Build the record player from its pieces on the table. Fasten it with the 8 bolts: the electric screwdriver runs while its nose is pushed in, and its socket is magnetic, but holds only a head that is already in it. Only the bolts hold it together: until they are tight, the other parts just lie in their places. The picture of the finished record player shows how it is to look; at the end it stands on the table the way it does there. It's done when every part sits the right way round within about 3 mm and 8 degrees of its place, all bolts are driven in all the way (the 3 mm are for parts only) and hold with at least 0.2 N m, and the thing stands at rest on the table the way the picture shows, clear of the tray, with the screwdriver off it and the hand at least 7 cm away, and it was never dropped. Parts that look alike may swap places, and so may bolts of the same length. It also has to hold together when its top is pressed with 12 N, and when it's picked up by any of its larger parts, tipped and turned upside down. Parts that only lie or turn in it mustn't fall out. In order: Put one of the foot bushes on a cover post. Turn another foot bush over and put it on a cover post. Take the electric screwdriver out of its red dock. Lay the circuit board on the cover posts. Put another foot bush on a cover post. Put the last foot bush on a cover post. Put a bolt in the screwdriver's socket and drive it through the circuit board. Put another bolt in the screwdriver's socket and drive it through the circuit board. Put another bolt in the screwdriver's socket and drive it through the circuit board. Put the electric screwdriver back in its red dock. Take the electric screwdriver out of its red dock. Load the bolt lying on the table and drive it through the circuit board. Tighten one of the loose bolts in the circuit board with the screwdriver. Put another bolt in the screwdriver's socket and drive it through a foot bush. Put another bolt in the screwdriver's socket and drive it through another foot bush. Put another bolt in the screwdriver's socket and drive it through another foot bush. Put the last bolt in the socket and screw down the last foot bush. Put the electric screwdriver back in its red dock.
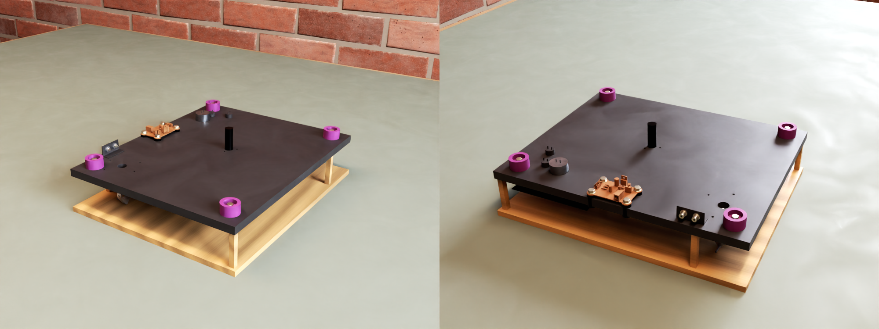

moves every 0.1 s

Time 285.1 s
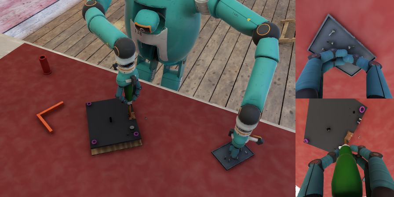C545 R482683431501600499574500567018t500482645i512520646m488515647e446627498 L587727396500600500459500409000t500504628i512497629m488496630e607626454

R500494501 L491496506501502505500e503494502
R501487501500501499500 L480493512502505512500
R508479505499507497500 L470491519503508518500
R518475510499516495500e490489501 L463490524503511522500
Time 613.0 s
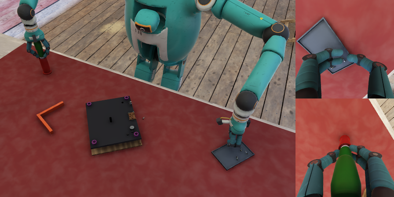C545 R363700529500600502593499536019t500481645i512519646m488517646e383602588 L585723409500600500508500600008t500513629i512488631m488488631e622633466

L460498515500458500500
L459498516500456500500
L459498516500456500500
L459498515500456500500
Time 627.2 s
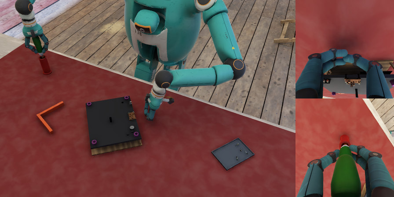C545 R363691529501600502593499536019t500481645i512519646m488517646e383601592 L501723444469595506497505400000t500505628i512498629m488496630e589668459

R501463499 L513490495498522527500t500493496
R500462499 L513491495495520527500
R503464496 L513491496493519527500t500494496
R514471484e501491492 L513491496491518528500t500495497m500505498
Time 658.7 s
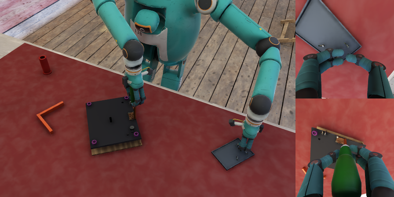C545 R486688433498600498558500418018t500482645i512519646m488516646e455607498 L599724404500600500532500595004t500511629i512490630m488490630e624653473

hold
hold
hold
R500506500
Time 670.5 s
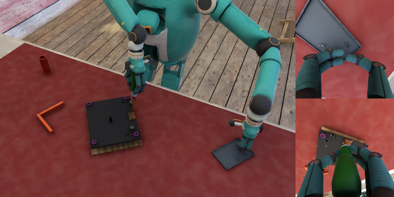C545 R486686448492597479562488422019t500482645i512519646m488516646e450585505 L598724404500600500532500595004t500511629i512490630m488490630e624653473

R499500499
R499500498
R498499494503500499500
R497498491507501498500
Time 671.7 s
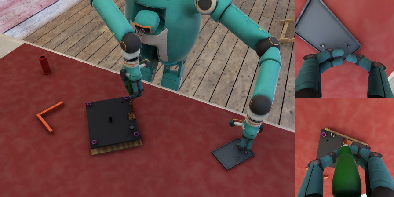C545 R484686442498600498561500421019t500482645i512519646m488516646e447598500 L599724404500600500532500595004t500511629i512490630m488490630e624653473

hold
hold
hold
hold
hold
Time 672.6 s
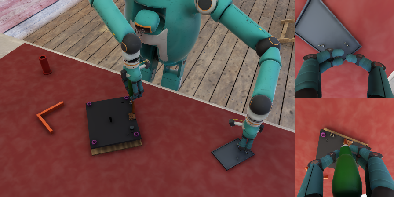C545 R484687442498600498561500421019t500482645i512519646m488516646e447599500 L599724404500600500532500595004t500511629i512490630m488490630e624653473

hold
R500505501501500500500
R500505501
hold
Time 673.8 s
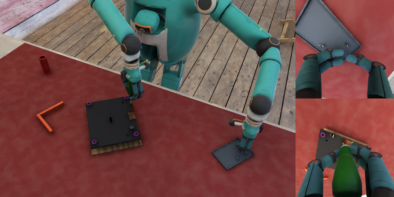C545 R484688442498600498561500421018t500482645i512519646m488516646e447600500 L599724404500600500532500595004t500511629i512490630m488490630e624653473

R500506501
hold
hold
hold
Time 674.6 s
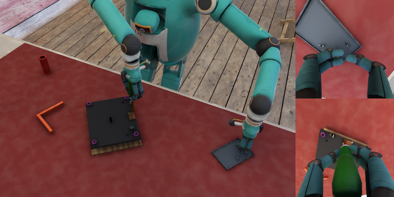C545 R484688442498600498562500421019t500482645i512519646m488516646e447600500 L599724404500600500532500595004t500511629i512490630m488490630e624653473

hold
hold
hold
hold
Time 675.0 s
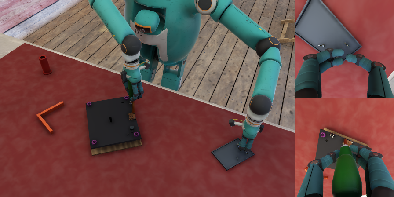C545 R484688442498600498561500421019t500482645i512519646m488516646e447600500 L599724404500600500532500595004t500511629i512490630m488490630e624653473

hold
hold
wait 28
L499501500
R500502501 L493504502500498500500
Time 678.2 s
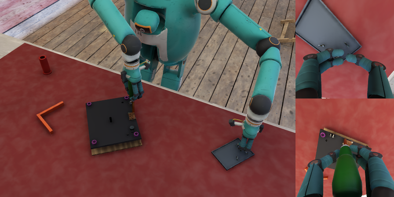C545 R484688442498600498561500421019t500482645i512519646m488516646e448600500 L598724404500600500532500595004t500511629i512490630m488490630e624653473

R500498500501499500500 L487507504500496500500
R500498500501494500500 L485507505500495499500
R500499501500490500500e500498501 L486507505500496500500
R500499501500495500500 L491507503500498500500
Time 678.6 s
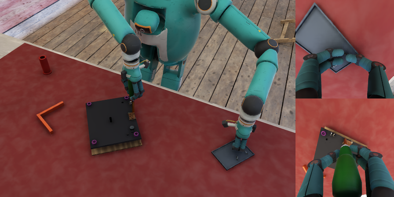C545 R484687442498600498567500426019t500482645i512519646m488516646e447599500 L592727406500600500526500597004t500511629i512490630m488490630e623655473

R500498501500502500500 L498507501500499500500
R500495500 L501507501
R500491500500502500500 L501505501
L500503501
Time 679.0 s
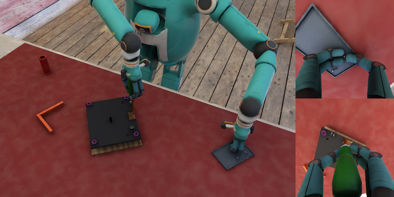C545 R484685442498600498565500424019t500482645i512519646m488516646e447598501 L592729406500600500525500597004t500511629i512490630m488490630e622656473

hold
hold
Lt500496500i500504500m500504500
Lt500495500i500505500
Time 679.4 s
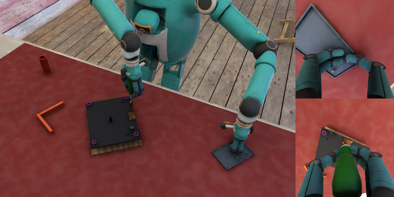C545 R484685442498600498565500424019t500482645i512519646m488516646e447598501 L592730406500600500525500597003t500510629i512490631m488490630e622656473

Li500505500m500504500
Lt500501500i500501500m500501500
Lt500498499i500502499m500502499
Lt500494496i500504497m500505497
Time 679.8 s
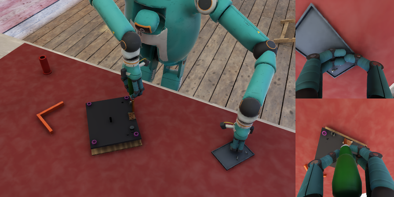C545 R484685442498600498565500424019t500482645i512519646m488516646e447598501 L592729406500600500525500597000t500507629i512494630m488494630e622656473

Rt500522490 Lt500492495i500506496m500506496
L500499500t500494497m500505498
L500497500t500496497i500504498
L500494500t500495497
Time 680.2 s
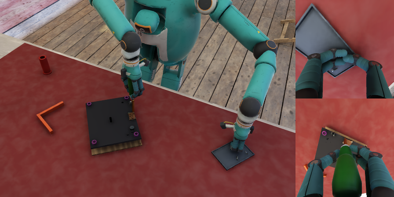C545 R484685442498600498565500424019t500482645i512519646m488516646e447598501 L592729406500600500525500597000t500505628i512497629m488495629e622656473

L500493500i500504498
L501496500t500494496m500505497
hold
Li500504498
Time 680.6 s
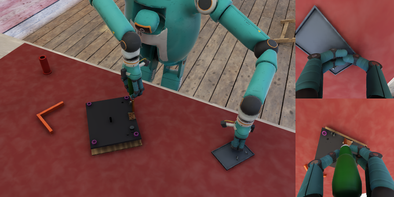C545 R484685442498600498565500424019t500482645i512519646m488516646e447598501 L592727406500600500525500597000t500504628i512497629m488495629e623655473

L500500500
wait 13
R500498500 L497498502501497502500e500504502
R500496500 L489493505502490507500
R497492501499500498500 L482489508503483511500
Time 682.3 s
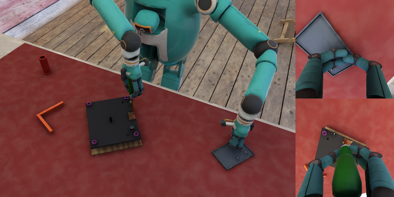C545 R484684442498600498565500424019t500482645i512519646m488516646e447598501 L588725408493600501515500599000t500504628i512497629m488496629e623656474

R489487504495500495500 L477487509505479514500
R480489506492500492500i500479491 L473487511508476516500
R477499508491500490500e460487518 L469486513511474517500
R480508507492501491500 L468485513513473518500
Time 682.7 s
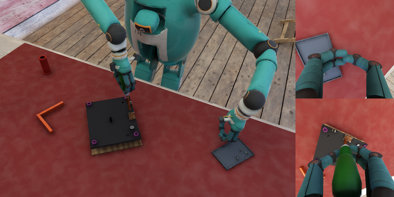C545 R476682445510599486564483425019t500482645i512519646m488516646e434592507 L575719413468594507479485597000t500504628i512497629m488496629e624658477

R490509504 L468486513515473518500
R497508501499500499500 L468488514517474518500
L468490513520475517500e495519509
L468491513522476517500
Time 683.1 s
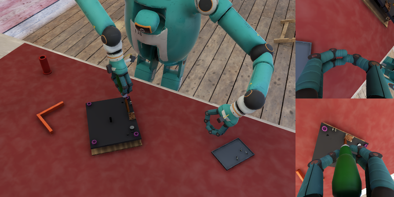C545 R475685445512598484563480425019t500482645i512519646m488516646e429593508 L560713419440579513452451573000t500504628i512497629m488496629e624665480

L467492514523477517500
L467493514525479516500
L466494514526481516500
L466495514528483515500
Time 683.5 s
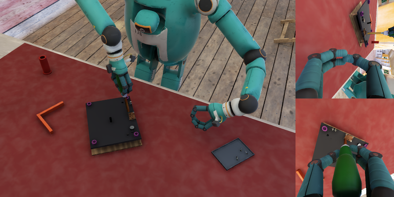C545 R475685445512598484563480425019t500482645i512519646m488516646e429592508 L545709426419556517451419531000t500504628i512497629m488496629e620674484

L466495514529485515500
L466496513530487515500
L466498513531489515500
L467499512530491514500
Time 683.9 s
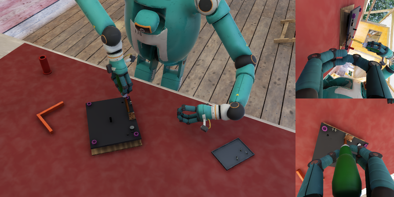C545 R475685445512598484563480425019t500482645i512519646m488516646e429592508 L529707431406527520470407481000t500504628i512497629m488496629e613683488

L470500512528494513500m500505498
L472501512526496511500
L475501511523498510500
L481501508518499508500t500494496
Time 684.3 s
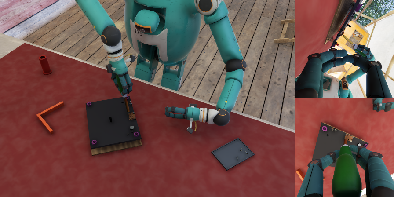C545 R474685445512598484563480425019t500482645i512519646m488516646e429592508 L518707436402503521486417446000t500504628i512497629m488496629e605691491

L490501505509500504500m500505497
hold
hold
hold
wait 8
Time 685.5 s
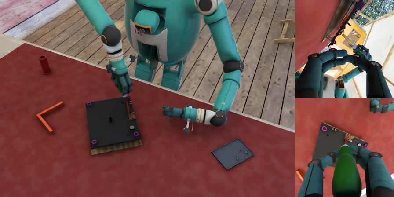C545 R475685445512598484563480425019t500482645i512519646m488516646e429592508 L516707437402500521488419442000t500504628i512497629m488496630e603692492

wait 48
R500502501
R500505502
R500506501
R500504500
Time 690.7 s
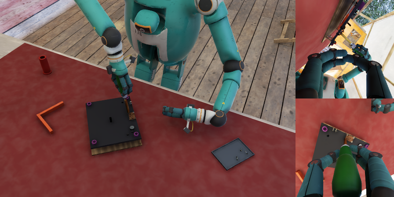C545 R475687445512598484563480425019t500482645i512519646m488516646e429593508 L516707437402500521488419442000t500504628i512497629m488496630e603692492

hold
R501500499
R502500498
hold
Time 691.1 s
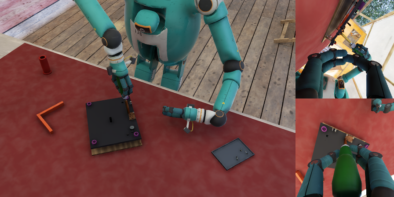C545 R475687445512598484563480425019t500482645i512519646m488516646e429594507 L516707437402500521488419442000t500504628i512497629m488496630e603692492

R503499497502500502500
R507498494505501505500
R509498492507501507500
R509498492507500507500
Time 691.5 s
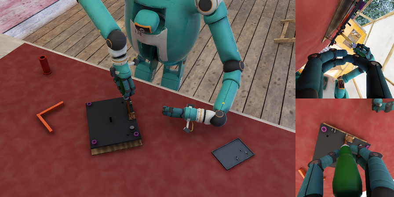C545 R477687443506599491564489424019t500482645i512519646m488516646e436596504 L516707437402500521488419442000t500504628i512497629m488496630e603692492

R507499493506500506500
R506499495504500505500
R504499497503500503500
hold
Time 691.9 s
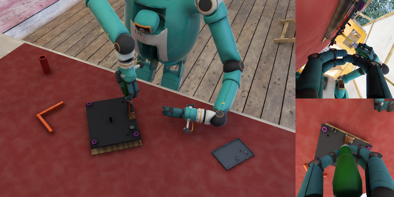C545 R479686441498600498564500423019t500482645i512519646m488516646e444600501 L516707437402500521488419442000t500504628i512497629m488496630e603692492

hold
hold
hold
hold
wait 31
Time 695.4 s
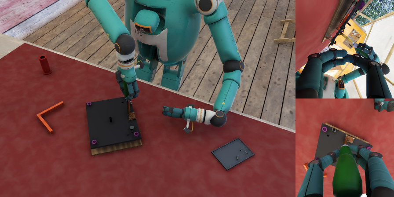C545 R479687441498600498564500423019t500482645i512519646m488516646e444600501 L516707437402500521488419442000t500504628i512497629m488496630e603692492

hold
hold
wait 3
R500499500
R499499500
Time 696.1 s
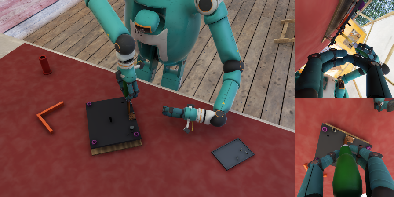C545 R479687441498600498564500423019t500482645i512519646m488516646e444600501 L516707437402500521488419442000t500504628i512497629m488496630e603692492

R498499500
hold
R500500500
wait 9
R500503501
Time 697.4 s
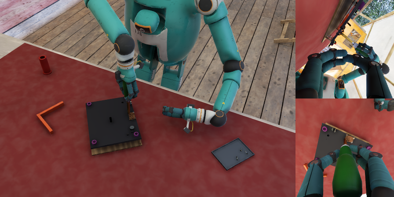C545 R479687441498600498564500423019t500482645i512519646m488516646e444600501 L516707437402500521488419442000t500504628i512497629m488496630e603692492

R500508501e502501499
R499510501
hold
R499505501 L500499499
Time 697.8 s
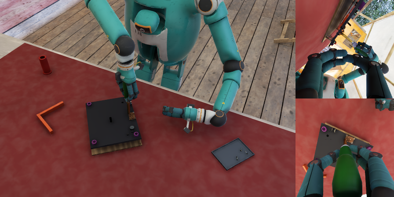C545 R479688441498600498565499424019t500482645i512519646m488517646e444600501 L516707437402500521488419442000t500504628i512497629m488496630e603692492

hold
hold
hold
R499505501
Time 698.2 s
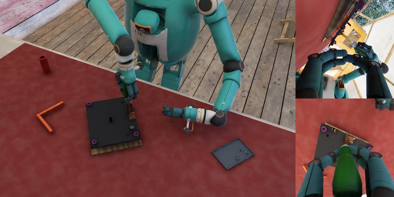C545 R479688441498600498564499423019t500482645i512519646m488516646e444600501 L516707437402500521488419442000t500504628i512497629m488496630e603692492

hold
hold
R500506501
hold
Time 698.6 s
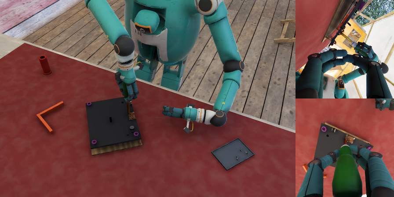C545 R479688441498600498564499423019t500482645i512519646m488516646e444600501 L516707437402500521488419442000t500504628i512497629m488496630e603692492

hold
hold
hold
hold
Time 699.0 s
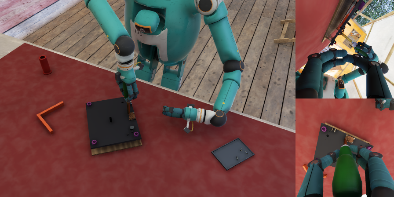C545 R479688441498600498564499423019t500482645i512519646m488516646e444600501 L516707437402500521488419442000t500504628i512497629m488496630e603692492

hold
hold
hold
hold
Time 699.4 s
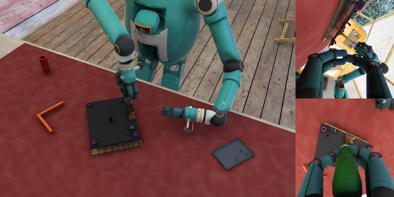C545 R479688441498600498564499423019t500482645i512519646m488516646e444600501 L516707437402500521488419442000t500504628i512497629m488496630e603692492

hold
hold
R500503501
R500499501
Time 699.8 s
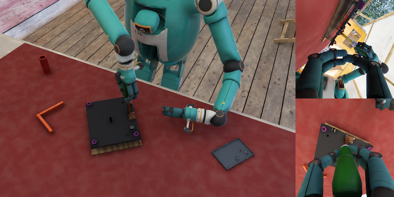C545 R479688441498600498564499423019t500482645i512519646m488516646e444600501 L516707437402500521488419442000t500504628i512497629m488496630e603692492

R500498500500495500500
R499499500500490500500
R499499500
R500499500500500500500
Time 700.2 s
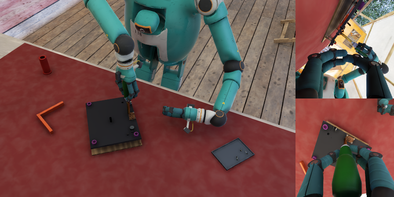C545 R479687441499600498571499429019t500482645i512519646m488516646e443600501 L516707437402500521488419442000t500504628i512497629m488496630e603692492

R500496500500503500500
R500493500
R500492500
hold
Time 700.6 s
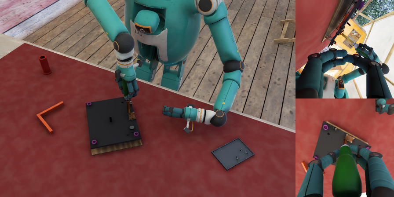C545 R479685441499600498569499428019t500482645i512519646m488516646e443599501 L516706437402500521488419442000t500504628i512497629m488496630e603692492

hold
hold
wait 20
R500498500
R500495500
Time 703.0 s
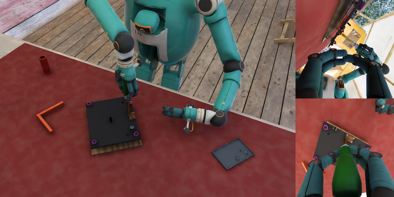C545 R479685441498600498569500428019t500482645i512519646m488516646e443599501 L516707437402500521488419442000t500504628i512497629m488496630e603692492

R505487500500497499500
R513480499499493498500e505490502
R526475496498486495500
R538475494498478493500
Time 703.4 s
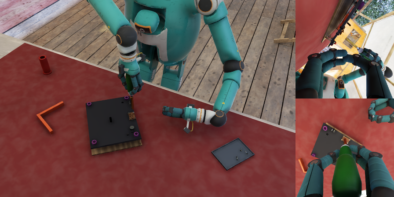C545 R485677440503600496577496436019t500482645i512519646m488516646e445596502 L516706437402500521488419442000t500504628i512497629m488496630e603692492

R544476493496474492500e515502497
R547477493495473492500
R541484495495477493500
R532498497496483494500
